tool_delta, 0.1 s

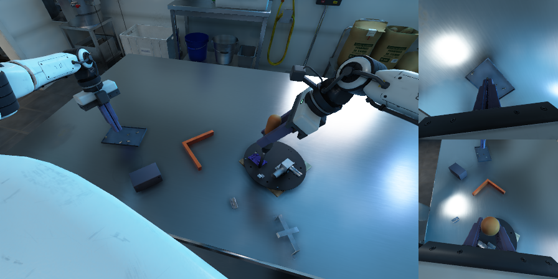R 158 406 380, -44 87 23, 47 0 88, 34. L -355 523 541, 15 98 -13, 64 0 77, 3. Base. Head 33 47. Camera 1322, 0 74 68, 100 0 0

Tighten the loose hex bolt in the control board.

R497500504500500500466 L500501500500500500503 B500500500 E499500
